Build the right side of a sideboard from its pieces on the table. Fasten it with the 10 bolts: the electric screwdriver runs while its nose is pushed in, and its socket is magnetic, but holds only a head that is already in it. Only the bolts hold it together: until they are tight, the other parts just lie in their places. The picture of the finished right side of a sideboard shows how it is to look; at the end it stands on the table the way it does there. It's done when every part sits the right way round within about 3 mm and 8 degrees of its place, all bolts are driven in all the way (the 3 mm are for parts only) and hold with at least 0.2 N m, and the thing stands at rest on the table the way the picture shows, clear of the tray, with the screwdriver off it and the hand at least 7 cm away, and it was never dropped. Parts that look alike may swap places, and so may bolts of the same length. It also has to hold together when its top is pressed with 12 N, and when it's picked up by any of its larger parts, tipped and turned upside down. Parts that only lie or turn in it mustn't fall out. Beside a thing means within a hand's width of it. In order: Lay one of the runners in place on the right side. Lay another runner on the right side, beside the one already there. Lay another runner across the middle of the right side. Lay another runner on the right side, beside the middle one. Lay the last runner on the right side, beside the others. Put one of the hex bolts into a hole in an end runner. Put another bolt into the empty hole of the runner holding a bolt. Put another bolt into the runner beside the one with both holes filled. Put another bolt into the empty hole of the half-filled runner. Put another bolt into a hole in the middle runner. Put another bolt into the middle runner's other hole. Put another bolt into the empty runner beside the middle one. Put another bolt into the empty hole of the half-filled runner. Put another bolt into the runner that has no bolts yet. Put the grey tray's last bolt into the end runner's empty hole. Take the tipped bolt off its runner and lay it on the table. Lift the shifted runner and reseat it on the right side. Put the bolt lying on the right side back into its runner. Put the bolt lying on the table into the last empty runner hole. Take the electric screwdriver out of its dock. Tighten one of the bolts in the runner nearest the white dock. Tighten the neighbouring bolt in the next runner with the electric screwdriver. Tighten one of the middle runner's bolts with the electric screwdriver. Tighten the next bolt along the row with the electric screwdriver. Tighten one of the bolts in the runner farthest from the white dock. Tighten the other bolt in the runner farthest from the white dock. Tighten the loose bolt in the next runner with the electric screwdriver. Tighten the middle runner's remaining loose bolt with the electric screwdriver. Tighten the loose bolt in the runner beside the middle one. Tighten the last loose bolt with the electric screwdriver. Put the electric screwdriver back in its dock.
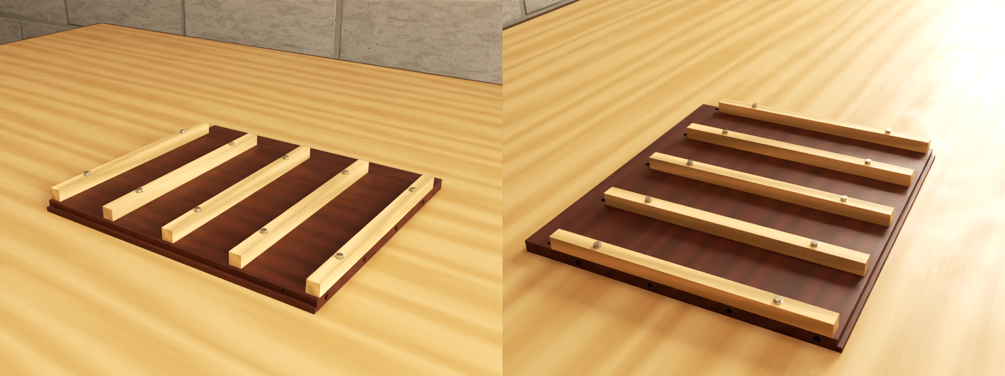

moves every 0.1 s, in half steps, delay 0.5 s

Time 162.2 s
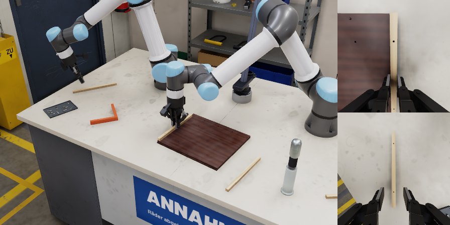C532 R377739713532594512535500406042 L503750617500600501421499562011

R509504504499500505500 L500488500
R518510508495500512500 L500476500
R530516512493500520500 L500460500
R541522518492500526500 L500452500
